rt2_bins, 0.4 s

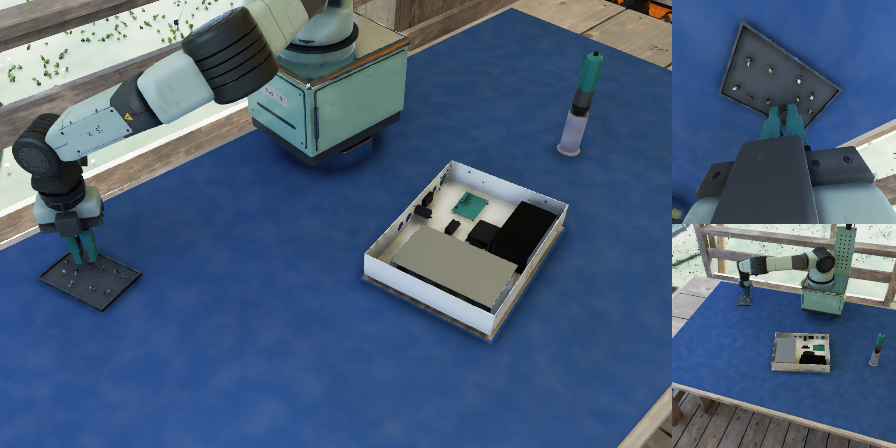R -3 -549 36, 0 0 -100, -49 -87 0, 12. Camera 876 -760 830, -55 49 -68, 67 74 0

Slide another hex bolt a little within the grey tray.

0 129 127 120 128 128 128 222
